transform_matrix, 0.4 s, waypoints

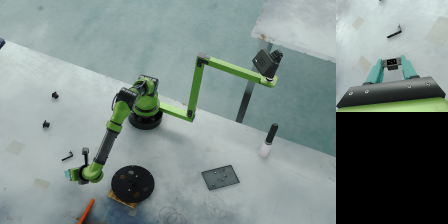R 451 -134 801, -26 -63 -74, -75 61 -25, 48. Camera 1297 494 2383, -64 -19 -75, -37 92 9
matrix: -0.608 -0.750 -0.260 0.451 -0.486 0.611 -0.625 -0.134 0.628 -0.254 -0.736 0.801; gripper: 0.048

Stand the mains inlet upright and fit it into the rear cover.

matrix: -0.265 -0.859 -0.438 0.456 -0.362 0.510 -0.781 -0.143 0.894 -0.048 -0.446 0.801; gripper: 0.043
